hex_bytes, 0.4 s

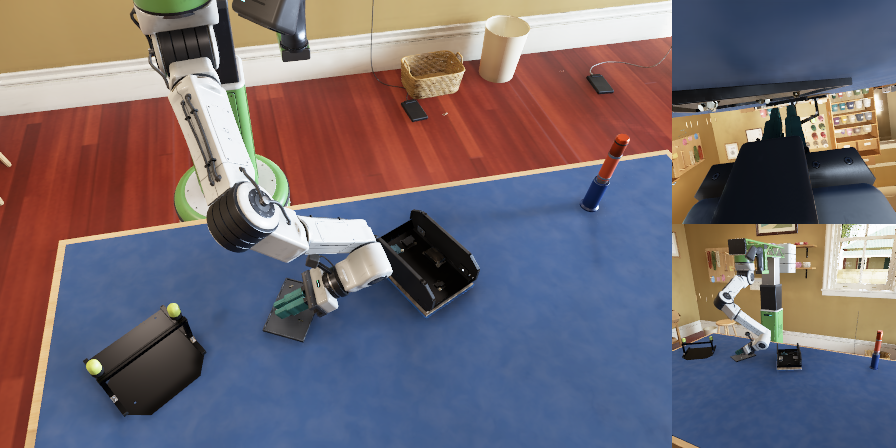R -119 1024 645, -86 47 -19, 21 0 -98, 10. Base. Camera 1819, 0 75 66, 100 0 0

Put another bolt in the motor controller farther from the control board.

833735818817800810E55800800800
